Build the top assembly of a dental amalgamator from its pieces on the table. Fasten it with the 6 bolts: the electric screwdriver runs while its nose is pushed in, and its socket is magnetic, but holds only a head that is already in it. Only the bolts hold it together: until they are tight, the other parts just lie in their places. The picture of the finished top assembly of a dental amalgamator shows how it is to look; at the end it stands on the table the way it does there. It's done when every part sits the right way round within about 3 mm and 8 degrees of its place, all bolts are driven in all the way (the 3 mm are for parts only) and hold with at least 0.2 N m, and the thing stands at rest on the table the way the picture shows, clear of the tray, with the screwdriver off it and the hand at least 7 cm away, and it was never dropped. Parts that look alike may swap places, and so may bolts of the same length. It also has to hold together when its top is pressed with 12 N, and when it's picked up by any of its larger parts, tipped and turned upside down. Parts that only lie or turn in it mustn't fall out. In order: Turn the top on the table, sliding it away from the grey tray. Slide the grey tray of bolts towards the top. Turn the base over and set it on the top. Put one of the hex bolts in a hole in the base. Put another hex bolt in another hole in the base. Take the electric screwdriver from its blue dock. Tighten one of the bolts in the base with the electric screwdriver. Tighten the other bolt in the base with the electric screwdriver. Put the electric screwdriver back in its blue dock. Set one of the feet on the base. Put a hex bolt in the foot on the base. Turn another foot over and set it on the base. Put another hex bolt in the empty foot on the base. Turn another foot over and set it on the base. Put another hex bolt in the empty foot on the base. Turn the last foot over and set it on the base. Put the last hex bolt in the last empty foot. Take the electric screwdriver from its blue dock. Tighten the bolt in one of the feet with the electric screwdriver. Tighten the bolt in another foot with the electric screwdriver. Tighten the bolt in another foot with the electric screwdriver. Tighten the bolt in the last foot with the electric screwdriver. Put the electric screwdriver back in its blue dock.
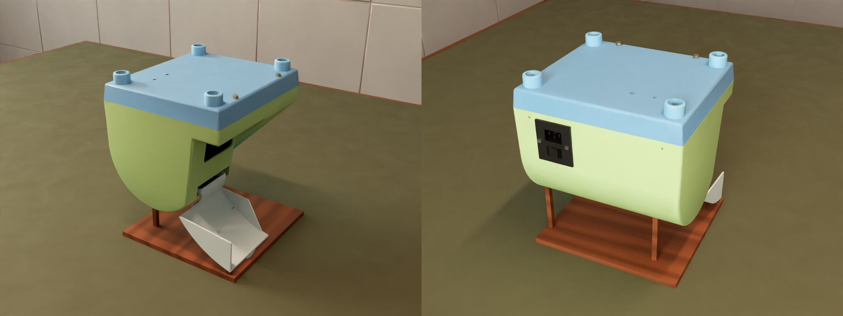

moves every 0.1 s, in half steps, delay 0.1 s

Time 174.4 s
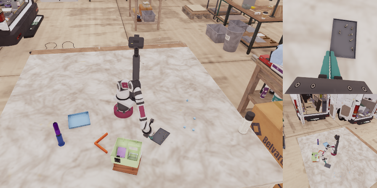C538 R529818517524591533581500442003

R444496497499510503500
R444500497501510502500
R446508496501512502500
R448506497501512502500
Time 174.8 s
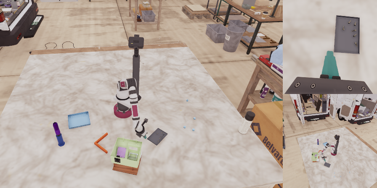C538 R517818517526591531576499435000

R521496502500494500500
hold
hold
hold
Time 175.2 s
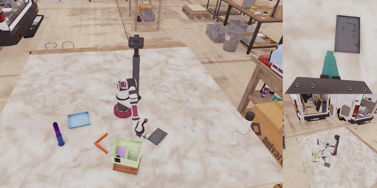C538 R518818517526592531577500436000

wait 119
R501496502498500501514
R503486501494500505500
R504484500492500506500
R505488502490500507500
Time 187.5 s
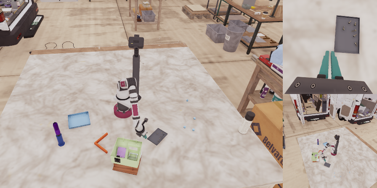C538 R519816517525592529577500436013

R505492502491500509500
R505494502490500511500
R505496502489500509500
R505496502491500509500
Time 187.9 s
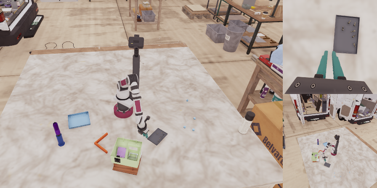C538 R520814517518596522577500436014

R507498501491500509500
R508498503491500509500
R505498502491500509500
R504498500491500509500
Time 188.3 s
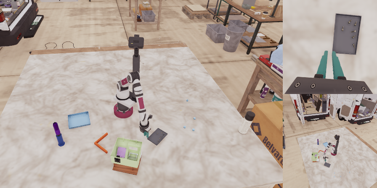C538 R521814518512598515577500436014

R505500502492500506500
R505500502492500506500
R507500501492500506500
R507500501492500506500
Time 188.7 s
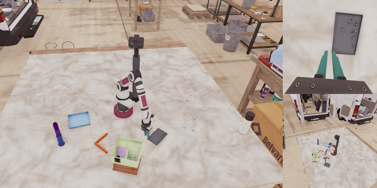C538 R522814518506599508577500436014

R508500503492498506500
R508500503494498505500
R511504504494500505500
R513508505495500504500
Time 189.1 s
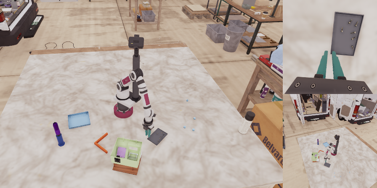C538 R524814518502600502578500437014

R513516505
R506524504
R501522502
R500514500
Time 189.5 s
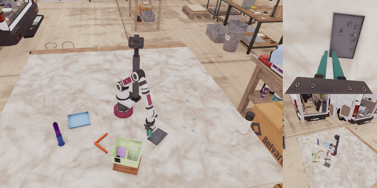C538 R526817519500600500578500437014

R500508500
hold
hold
hold
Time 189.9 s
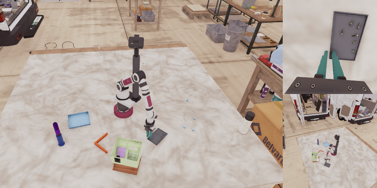C538 R526819519500600500578500437014

R500500500500500500486
hold
hold
hold
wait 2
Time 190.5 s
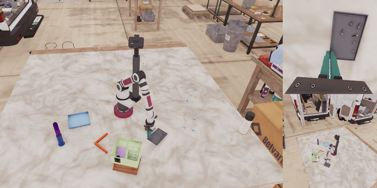C538 R526819519500600500578500437003

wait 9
R497500499
R490500498501502502500
R486500498
R483500497499504503500
R480500496
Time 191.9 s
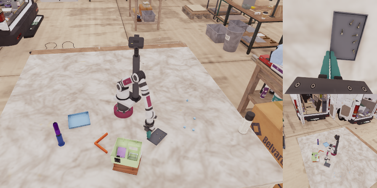C538 R525819519500600500577501437003

R478498495498504501500
R475498494
R475498494500504500500
R471498494501506502500
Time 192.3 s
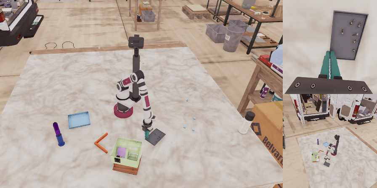C538 R521819518500600500576500435003

R471498494501506502500
R468498493
R469498494499504503500
R472500495501506502500
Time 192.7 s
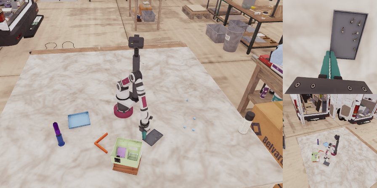C538 R516819517500600500574500433003

R470500496501506502500
R469500494498506501500
R468500493499506503500
R468500493
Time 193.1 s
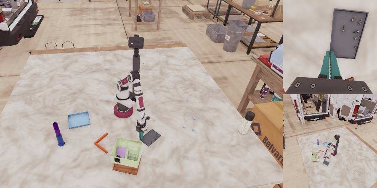C538 R510819516500600500572500430002

R469500494501504502500
R469500494498504501500
R469502494499506503500
R471502494
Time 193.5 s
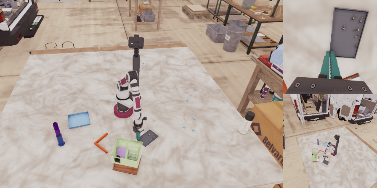C538 R504819515501600500570500429003

R473500495499504503500
R475500494499504503500
R480500496501504502500
R483500497
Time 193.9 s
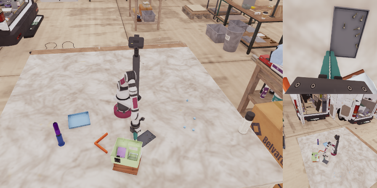C538 R499819514500600500568500427003

R485500496499504503500
hold
R495500498500502500514
R497500499500502500511
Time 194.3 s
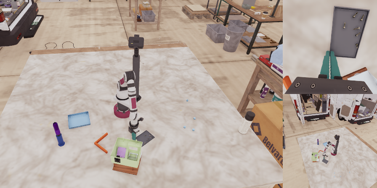C538 R497819514499600500567501426003

hold
hold
hold
hold
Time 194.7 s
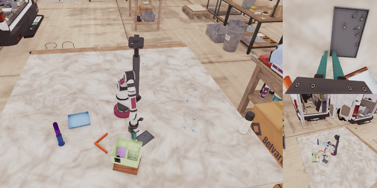C538 R496819514499600500567501425014

hold
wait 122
R499498498
R499482498
R495464498500498500500
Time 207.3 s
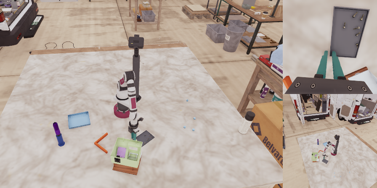C538 R496819514499600501567501425014

R478460501499486498500
R462468504498474496500
R450478505498468496500
R444488508497466497500
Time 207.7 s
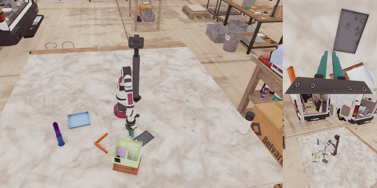C538 R491811514502600499576498435014

R440496508496464500500
R438498509494462501500
R436500510495462503500
R433500509493462503500
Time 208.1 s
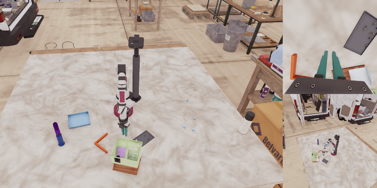C538 R478810516505600496590494458014

R432498509492464506500
R428496511491464509505
R426496512490464511500
R425496515489466514503
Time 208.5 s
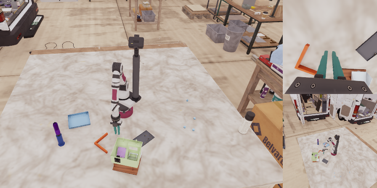C538 R463809518503599491599495484014

R424496517490466516500
R422498518490466518500
R418498518491468519500
R417498516494468520500
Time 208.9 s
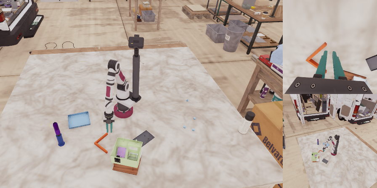C538 R447808521497598482599505509017

R420500517495468522500
R420502517496470524500
R420502517496470524506
R421500519498470525503
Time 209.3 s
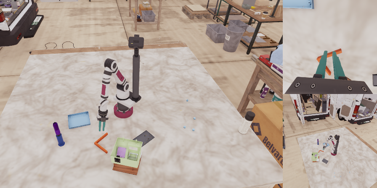C538 R432808523487596477593520531017

R423498520499470527500
R425498519500472529500
R430500519502472528500
R433500517504472527500
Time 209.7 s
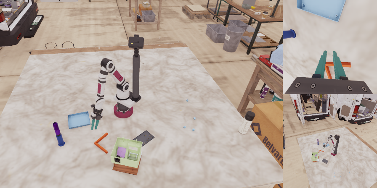C538 R417807526476593472579536550020

R438498513504474529500
R443494511504476529503
R445492510505476531500
R450494510508476532504
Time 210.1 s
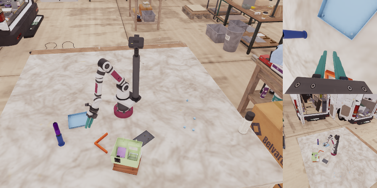C538 R404806529465588468559548565023

R454494510508478532500
R456494509508478532500
R455494507511480533500
R457494507511482534500
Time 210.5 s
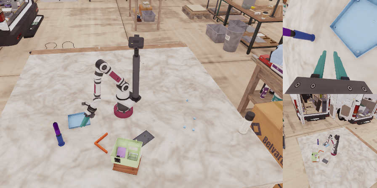C538 R394805531452581466535554577024

R459496508513486534500
R462496509513488534505
R467498509514488535500
R470500512516490535500
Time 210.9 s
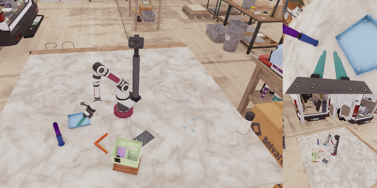C538 R386804532437570467513552584024

R473502513518492534500
R477502513519494533497
R483500515519494533500
R487500515521494532500
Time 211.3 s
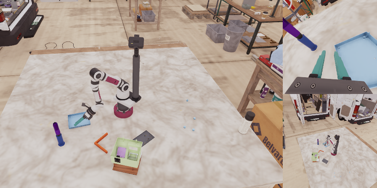C538 R380804535424558471496541591027

R494502516523492531500
R498504514525492530500
R503504512524492529500
R509506509525492526500
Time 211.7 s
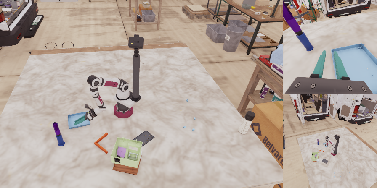C538 R379805538414544475483522596026

R512506508523490522500
R514508507523490520500
R518510505518492516500
R517510503515494513500
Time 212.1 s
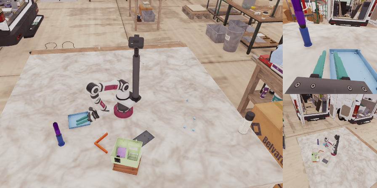C538 R382806540409534475474502597026

R516510501510494508500
R514510502506496504500
R510506502
R503502501501500502500
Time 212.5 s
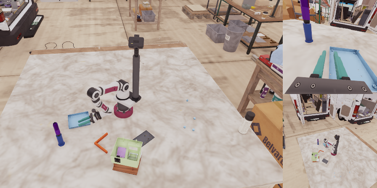C538 R386808540409531474471494595026

hold
hold
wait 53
R503502501
R509510505
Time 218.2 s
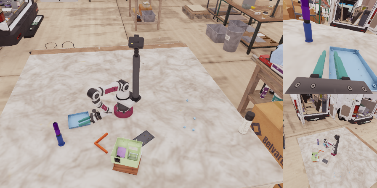C538 R386808540408530474471494595026

R517518508
R519522507
R518522505
R518520505
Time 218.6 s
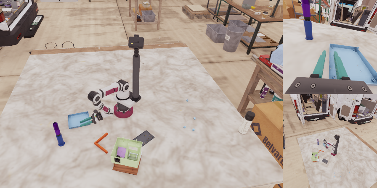C538 R389812542408530474471494595026

R515518504
R511516504
R507510501
hold
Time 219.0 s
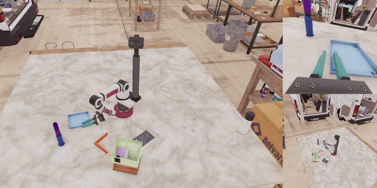C538 R392816543408530474471494595026

hold
hold
hold
R500500500500500500474
hold
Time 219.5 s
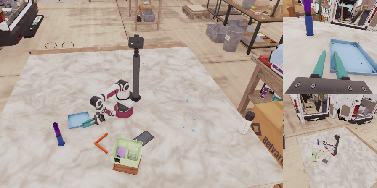C538 R392816543408530474471494595026

hold
hold
hold
hold
hold
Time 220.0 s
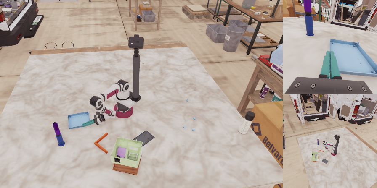C538 R392816543408530474471493595002

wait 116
R498498501
R492490497497500499500
R485478491496500502500
R480462481492500506500
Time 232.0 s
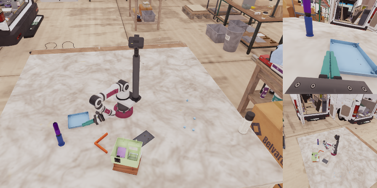C538 R391815542408530474471494595002

R476446471487500510500
R473426466480502514500
R471408461477502517500
R471398461475500518500
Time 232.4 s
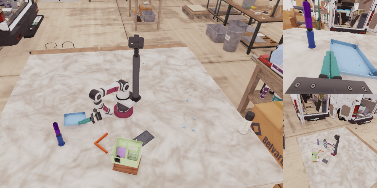C538 R386801536406521472472503596001

R472394462473500519500
R472394469473500519500
R474392472473500519500
R480392472473498517500
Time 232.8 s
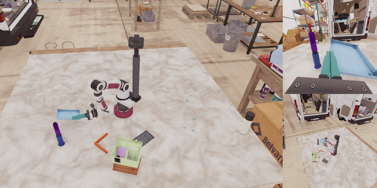C538 R379779529405504470471518594001

R487392466473496517500
R500396456472490515500
R513400446473484513500
R523410435475478512500
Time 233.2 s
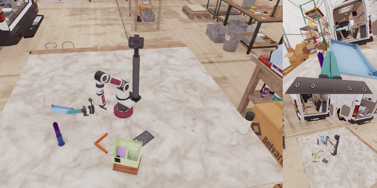C538 R378757521407488466464533587001

R531420424478474510500
R539432418482470508500
R549442414485468505500
R558450416486466504500
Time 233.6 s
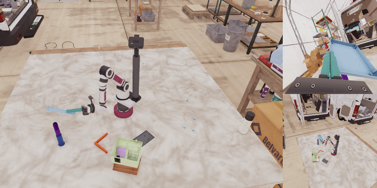C538 R385740504416476452446544572001

R565454417489464505500
R571460419491464504500
R576464421493464503500
R582466420493464503500
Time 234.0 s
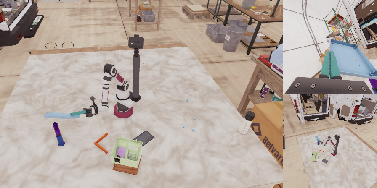C538 R399731486430470435430548553001

R586468423495464503500
R590472428497464503500
R595474434497464503500
R598476440497464503500
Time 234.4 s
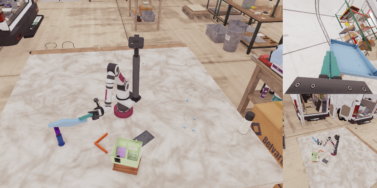C538 R418724470449466421418548532001

R600478445498462505500
R603480451498462505500
R604482454501464506500
R606484458501464506500
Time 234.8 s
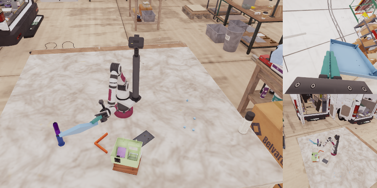C538 R440719459472463411412547508001

R608486462501464506500
R612490466502464508500
R615492473502464508500
R613496479502464508500
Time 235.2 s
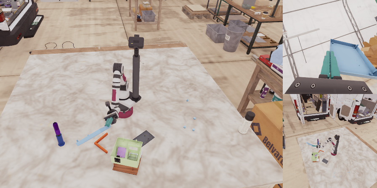C538 R463715451497463407411542486001

R612498484502466510500
R614502489502466510500
R617504497502464510500
R618506503503466512500
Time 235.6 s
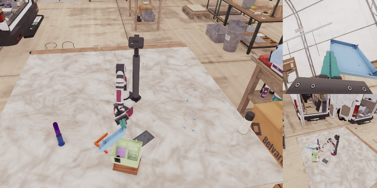C538 R487715448522464409415538464001

R618506508504466514500
R616510513502466514500
R613512516501466513500
R613514521500466515500
